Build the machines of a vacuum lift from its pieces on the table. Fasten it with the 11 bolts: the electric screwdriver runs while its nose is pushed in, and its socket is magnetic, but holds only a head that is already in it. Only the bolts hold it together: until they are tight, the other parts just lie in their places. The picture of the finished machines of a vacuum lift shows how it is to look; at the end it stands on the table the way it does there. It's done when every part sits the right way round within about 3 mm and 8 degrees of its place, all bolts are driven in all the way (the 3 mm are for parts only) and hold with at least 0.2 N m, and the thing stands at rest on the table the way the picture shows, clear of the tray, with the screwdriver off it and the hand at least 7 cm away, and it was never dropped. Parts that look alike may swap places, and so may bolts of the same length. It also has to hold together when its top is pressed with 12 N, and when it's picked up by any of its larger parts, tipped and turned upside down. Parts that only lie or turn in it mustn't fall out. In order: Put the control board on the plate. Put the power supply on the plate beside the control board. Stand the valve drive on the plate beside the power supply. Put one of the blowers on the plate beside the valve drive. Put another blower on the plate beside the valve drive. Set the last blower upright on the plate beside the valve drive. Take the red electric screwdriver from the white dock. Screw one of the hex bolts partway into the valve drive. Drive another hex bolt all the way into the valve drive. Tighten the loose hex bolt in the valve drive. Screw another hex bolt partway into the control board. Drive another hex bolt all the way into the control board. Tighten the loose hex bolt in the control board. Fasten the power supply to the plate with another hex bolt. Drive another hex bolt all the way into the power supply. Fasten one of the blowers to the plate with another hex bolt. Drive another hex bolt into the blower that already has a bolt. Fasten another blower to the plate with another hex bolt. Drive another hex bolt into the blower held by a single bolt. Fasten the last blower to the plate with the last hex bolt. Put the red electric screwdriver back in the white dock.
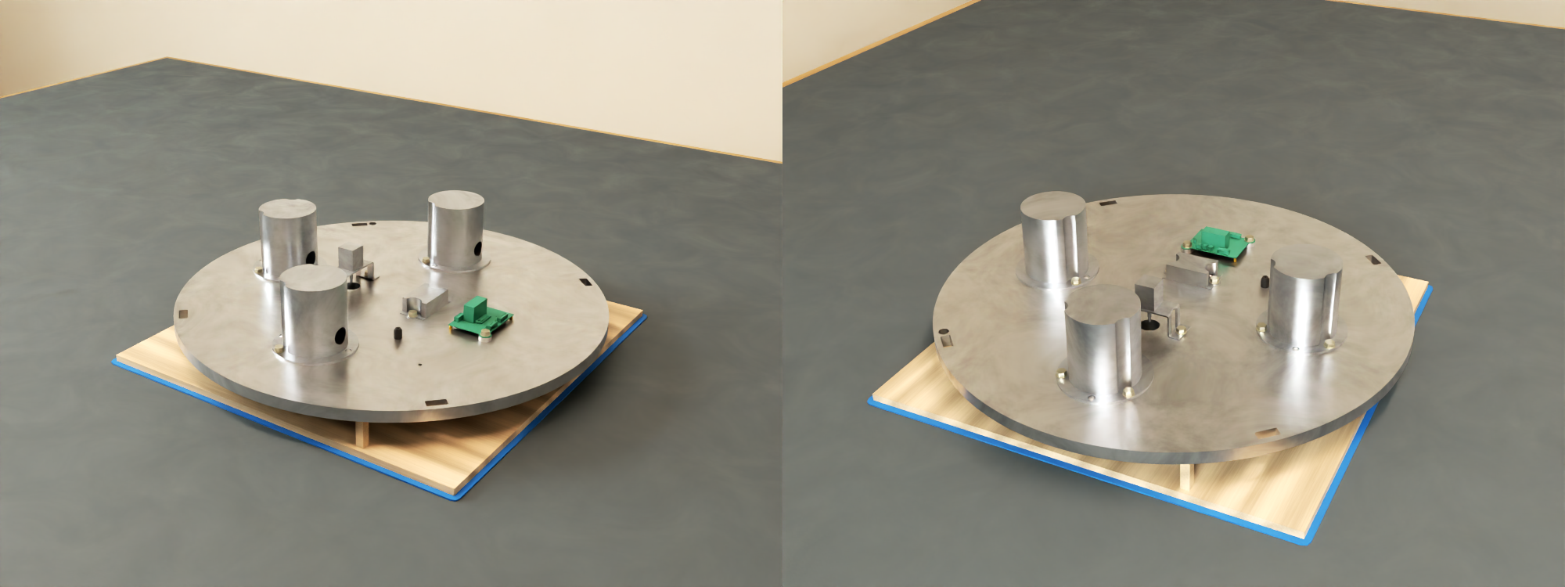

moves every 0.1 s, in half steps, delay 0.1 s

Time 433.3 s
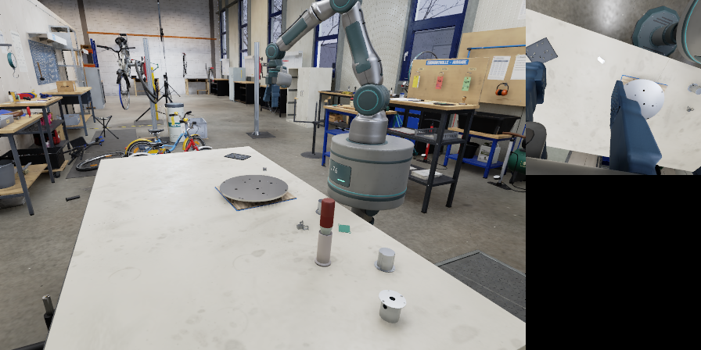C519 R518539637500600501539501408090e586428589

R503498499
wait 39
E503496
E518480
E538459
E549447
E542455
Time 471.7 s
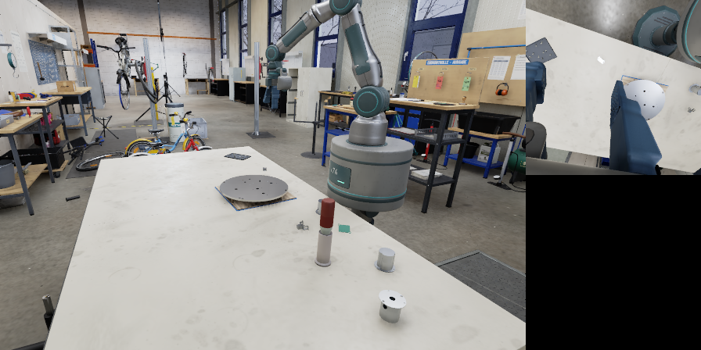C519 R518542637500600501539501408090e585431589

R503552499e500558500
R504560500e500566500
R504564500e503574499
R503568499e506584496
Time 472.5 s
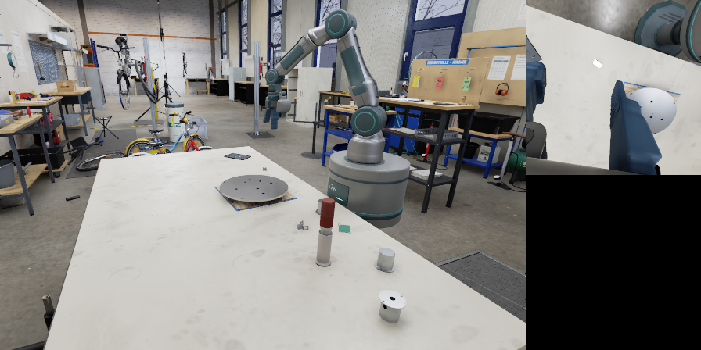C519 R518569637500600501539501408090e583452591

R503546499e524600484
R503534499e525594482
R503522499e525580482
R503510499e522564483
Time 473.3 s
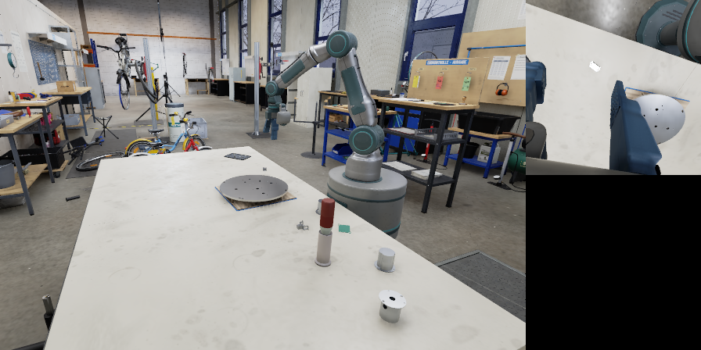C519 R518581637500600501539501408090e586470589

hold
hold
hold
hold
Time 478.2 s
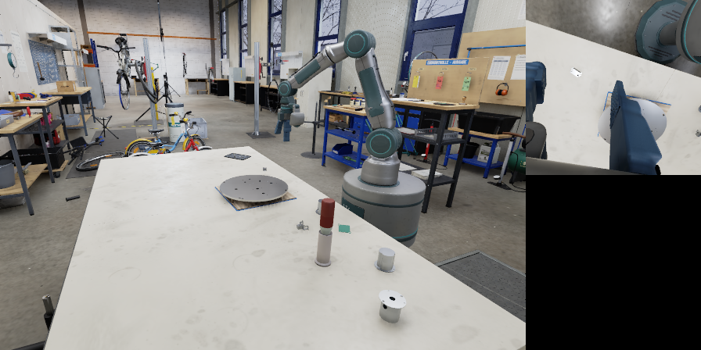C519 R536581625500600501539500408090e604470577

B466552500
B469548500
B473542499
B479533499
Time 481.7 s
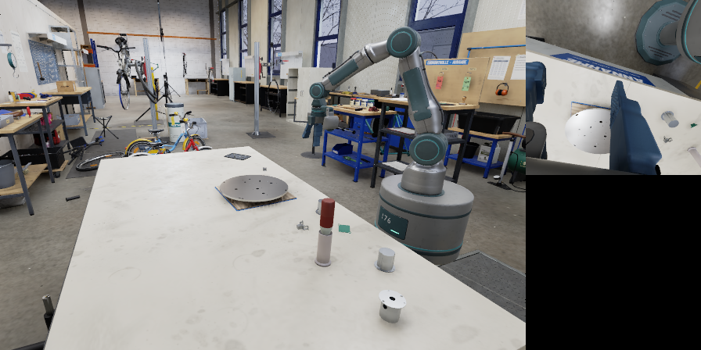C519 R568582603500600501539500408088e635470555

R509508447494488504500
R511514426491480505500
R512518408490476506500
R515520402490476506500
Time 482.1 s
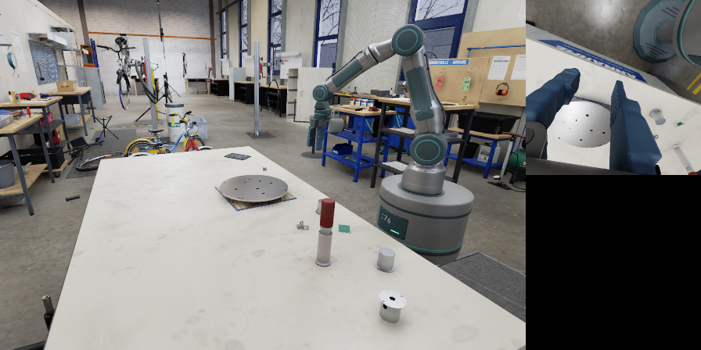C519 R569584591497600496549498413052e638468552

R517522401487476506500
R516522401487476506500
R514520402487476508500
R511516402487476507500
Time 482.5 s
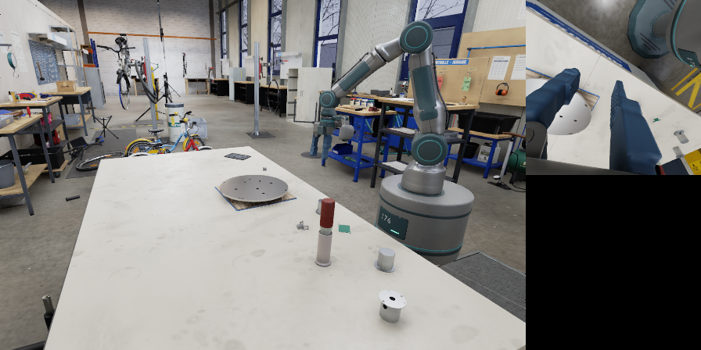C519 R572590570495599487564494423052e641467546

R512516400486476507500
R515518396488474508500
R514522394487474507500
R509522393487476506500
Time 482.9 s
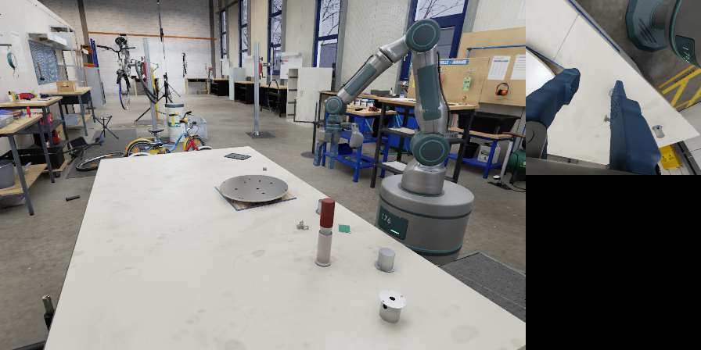C519 R574594548493597478577491437052e644466541

R507522394485476507500
R513520393486476508500
R515522393486476507500
R513524391485476507500
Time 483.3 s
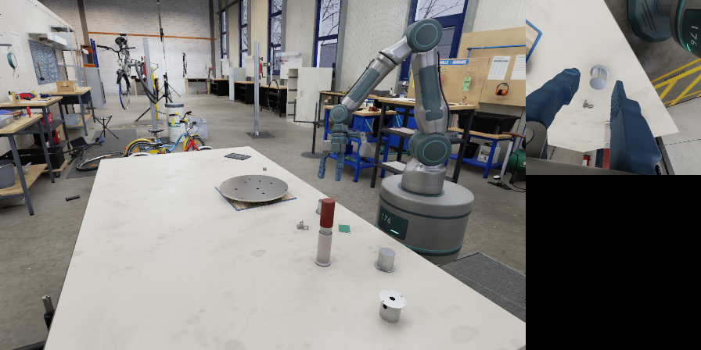C519 R576599525493595469588491453052e642466538

R512524393486474508500
R513520395487474506500
R514518400487476506500
R513518403486478507500
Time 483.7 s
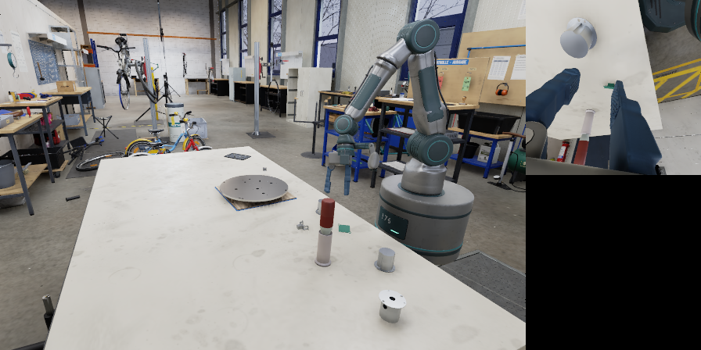C519 R579605503497592460595491471052e636467533

R509520424489484506500
R506522453493490504500
R503514479
R501504494
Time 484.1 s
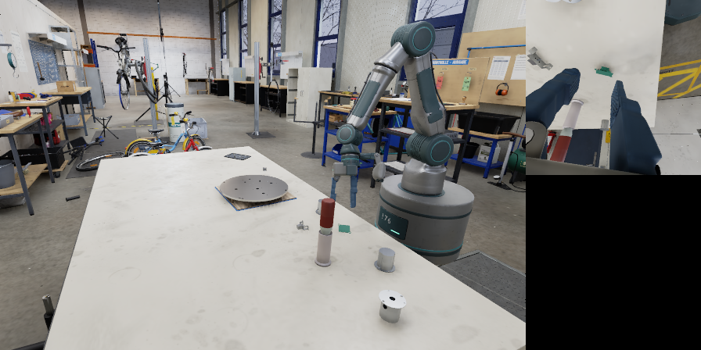C519 R580610489498589455598493482052e629470527

hold
R500498500
hold
hold
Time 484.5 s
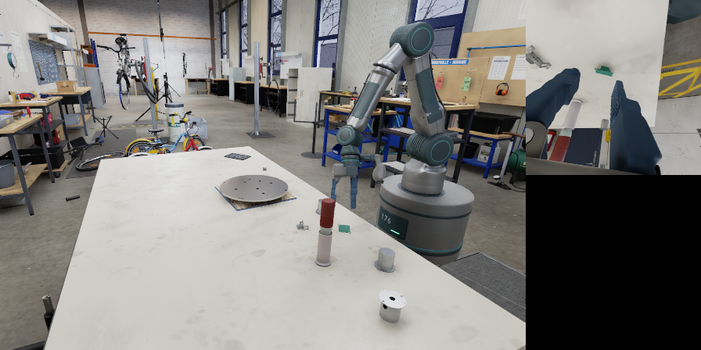C519 R580610488498589454598493481052e628470527

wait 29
R502502498
R503514493
R503526487
R502540483
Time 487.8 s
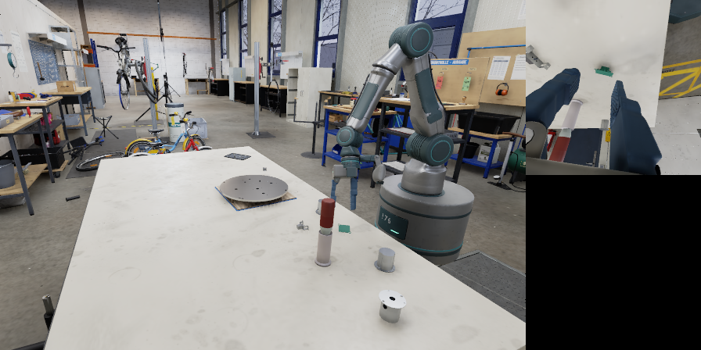C519 R580612487498589454598493481052e624472526

R502546483
R504542483500500500500
R507532484
R505526487
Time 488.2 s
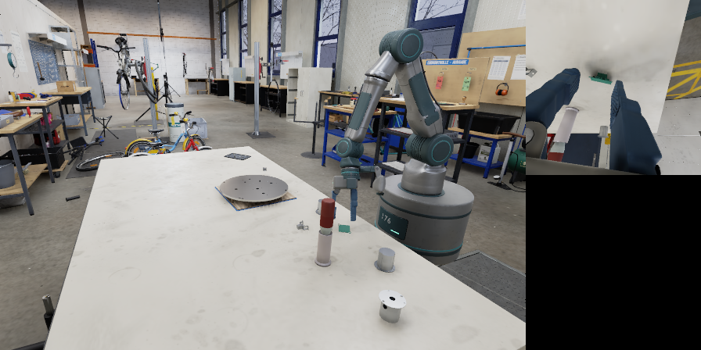C519 R580621484498589454598492482052e617476522

R503518493500500500500
hold
R502500500
hold
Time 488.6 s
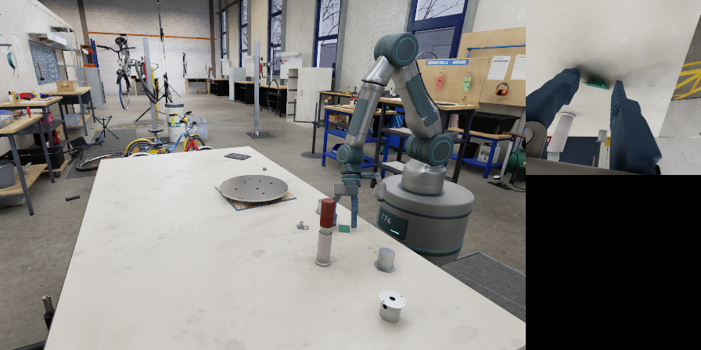C519 R581625482499589454598492482052e613478520

hold
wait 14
R500498500
R498498498
R498500498
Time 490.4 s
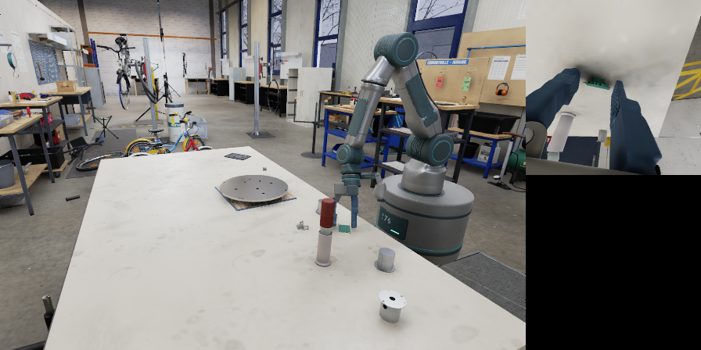C519 R581625482498589454598492482052e613479520

R497502497
R497502497
R500502498
hold
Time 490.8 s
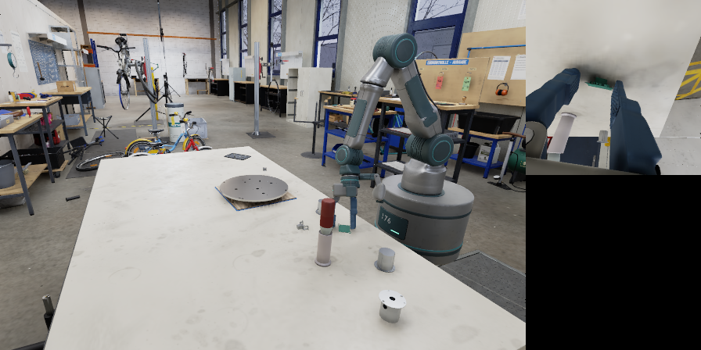C519 R580626481498589454598492482052e612479520

R502500500
R502500500
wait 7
R502498500500500500484
hold
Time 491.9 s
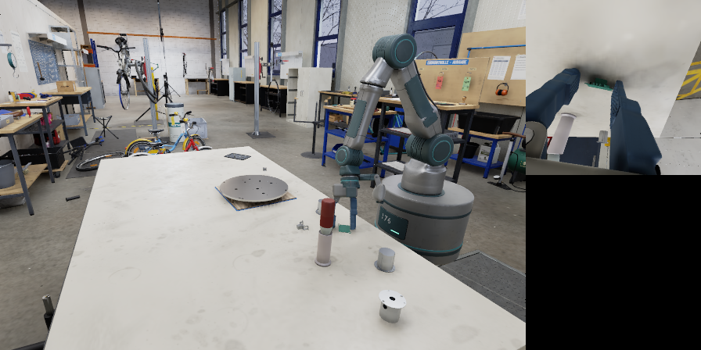C519 R580626481498589454598492482052e611480519

hold
hold
R502498502500500500493
hold
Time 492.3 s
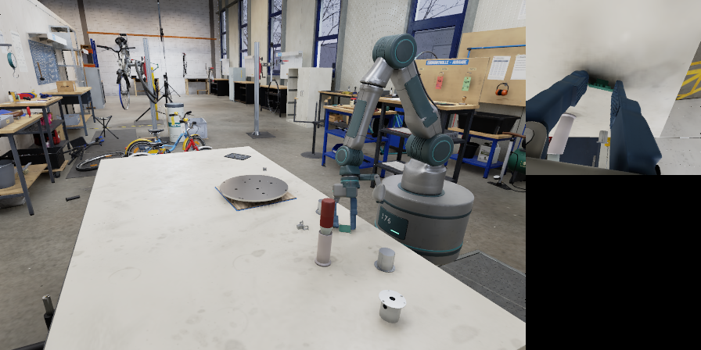C519 R580626481499589454598492482040e611480519

hold
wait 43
R500488500
R500472500
R495450507
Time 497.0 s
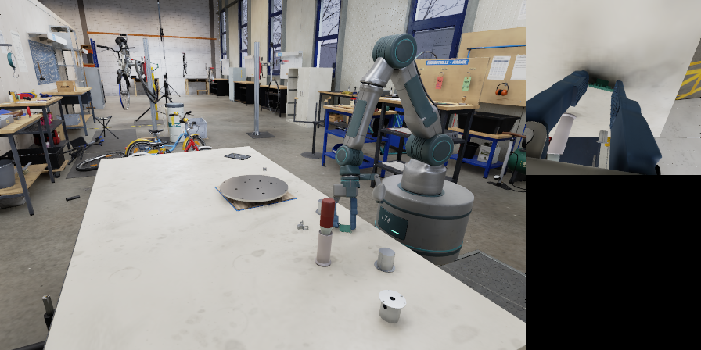C519 R580626481499589454598492482040e612479520

R485430516
R480416527498504498500
R477412534496512493500
R476424537490526486500
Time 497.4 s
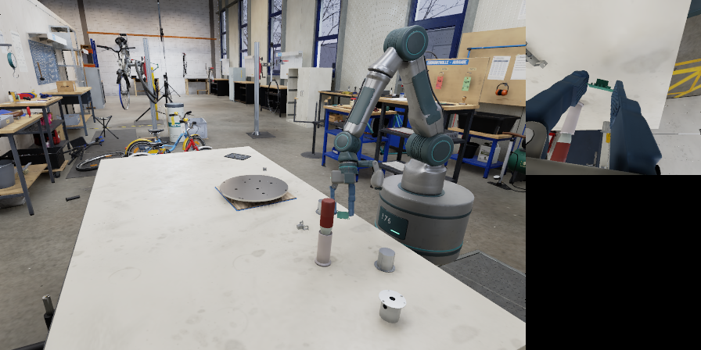C519 R577612484498589454598492481040e624472525

R471446537486542479500
R472466534482550475500
R475480531480552474500
R478488527481552476500
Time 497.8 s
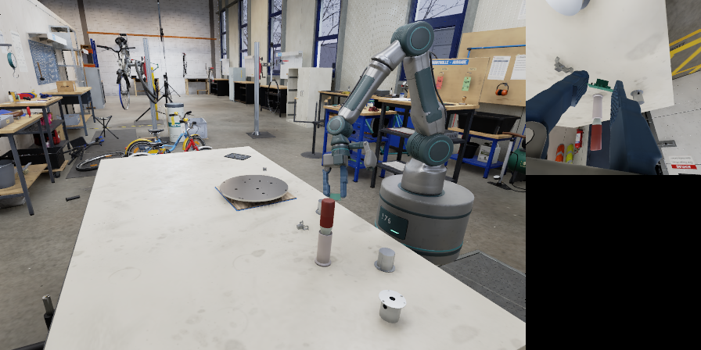C519 R571600492497584446587476457040e630469531

R479490527481552476500
R479492527480552475500
R482492527479552474500
R482494527479550474500
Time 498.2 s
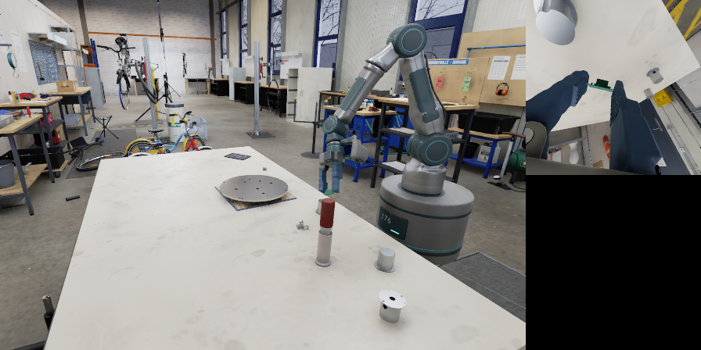C519 R566598498489577437558453433040e627470536

R481496525477550475500
R480496526475550474500
R479494528474548475500
R480494528474548474500
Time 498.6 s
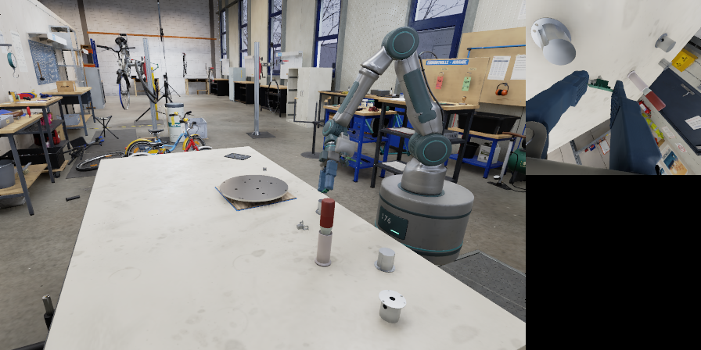C519 R562597504479569430519433428040e624472541

R481496526473548475500
R479496527472548475500
R479494527469546476500
R479494528468546476500
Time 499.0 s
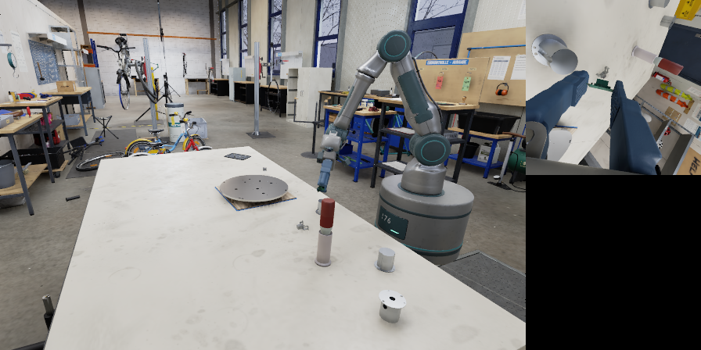C519 R557597510466559427481420443040e621474546

R478496527469546475500
R478496528469546477500
R475496534466546478500
R474494534464544478500
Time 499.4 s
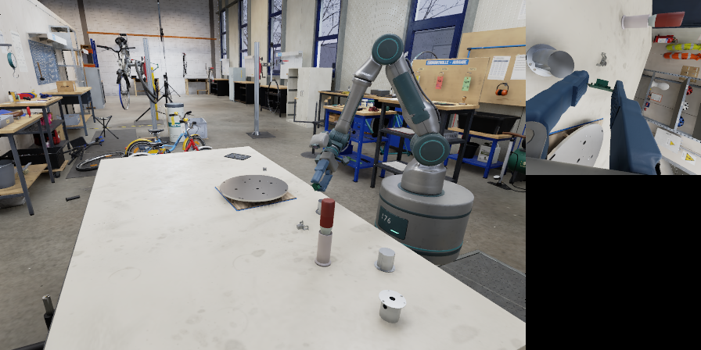C519 R552596516451550428451416475040e617476551

R474494533464544480500
R474496533465544479500
R474498538462544481500
R473498540462544483500
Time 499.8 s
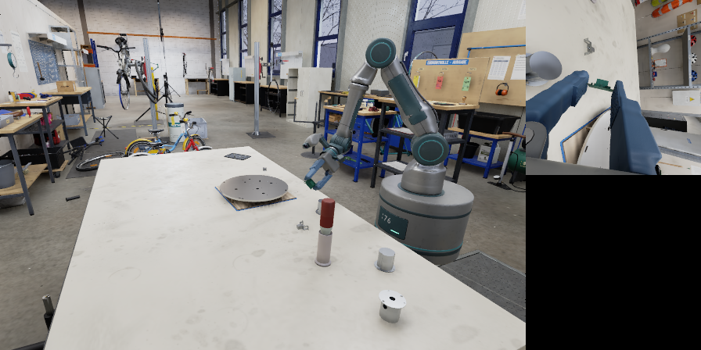C519 R546596524436540435436425516040e614479555

R475498539461542484500
R473496537459542485500
R472496540458542486500
R470494541457542488500
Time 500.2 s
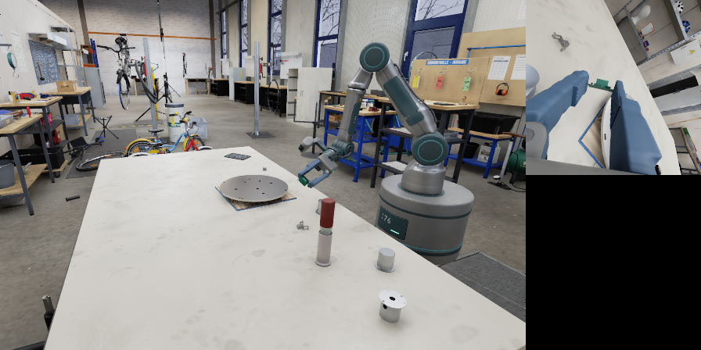C519 R539596533420531449441448561040e609484559

R470494544457542490500
R469496547456542493500
R469496549455542497500
R466500553456540499500
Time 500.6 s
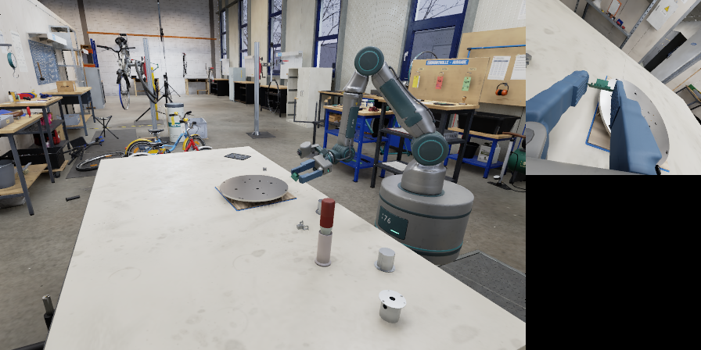C519 R532595543409523467461477589040e604488559

R463508557455540502500
R461530560465534504500
R459556559477522504500
R467566548488512502500
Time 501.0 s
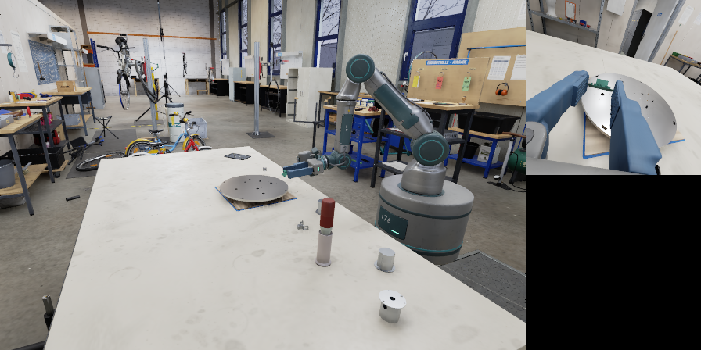C519 R524599554403516484484503599040e597494561

R478560533
R491546515500502500500
R500534504
R503520501
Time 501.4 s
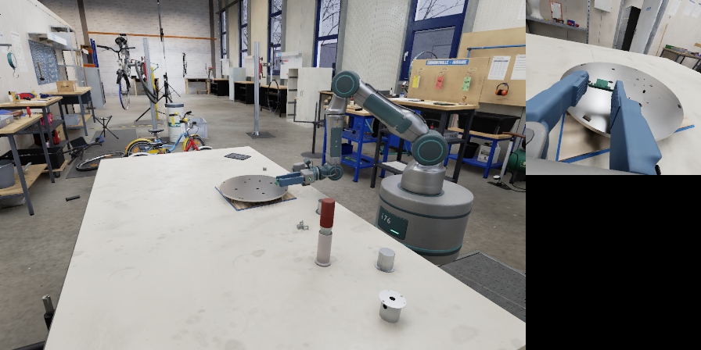C519 R519612562402514488490508599040e587508567

hold
hold
hold
hold
hold
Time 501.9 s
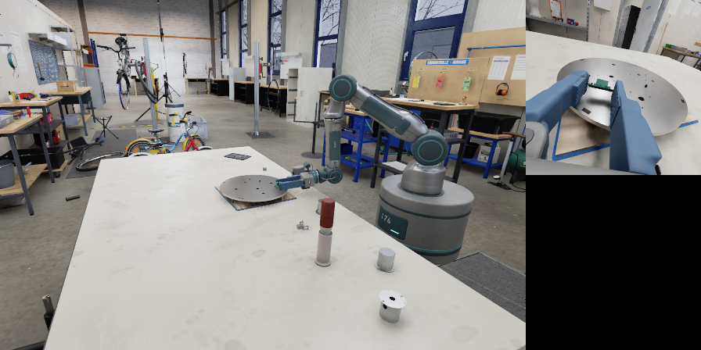C519 R519615562402514489490508599040e586511568

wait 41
R502498499502500499500
R504500498
R504502498504500500500
R504502500
hold
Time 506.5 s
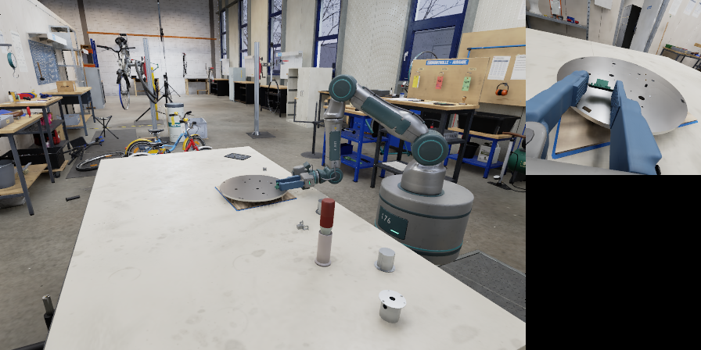C519 R519615562402515489490506599040e586511568

R502498499
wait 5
R502496499500498500514
R502496499500498500510
hold
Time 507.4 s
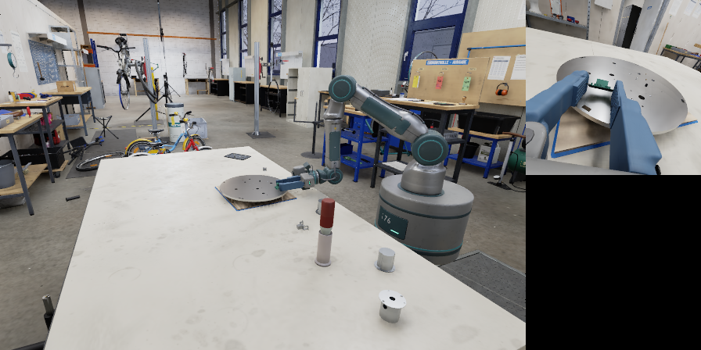C519 R519616562402515488489506599040e586511568

hold
hold
R506496500
R513496503
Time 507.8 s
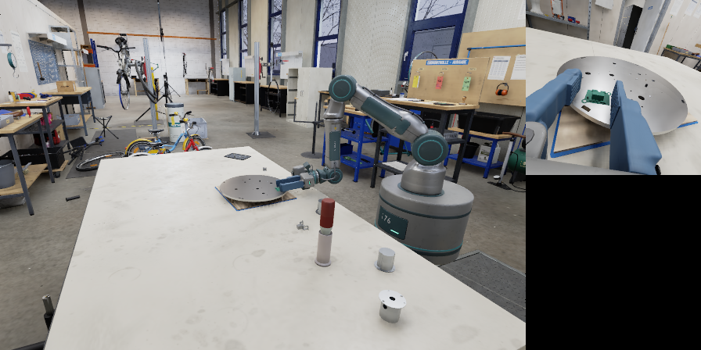C519 R519615562402515488489506599050e586511568

R529494507
R546490508
R548488508
R540490503
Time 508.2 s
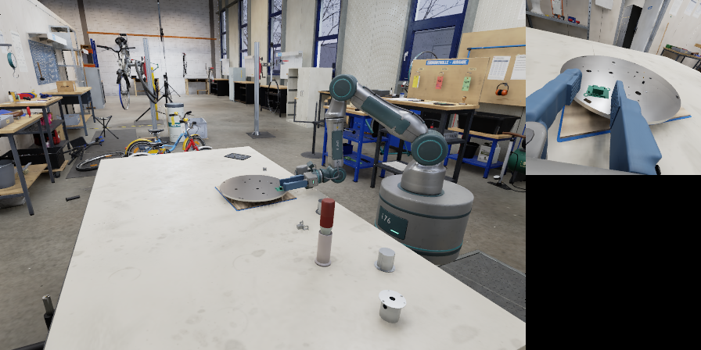C519 R526614564402515488489506599050e589510573

R525494499501500502500
R510496499
hold
hold
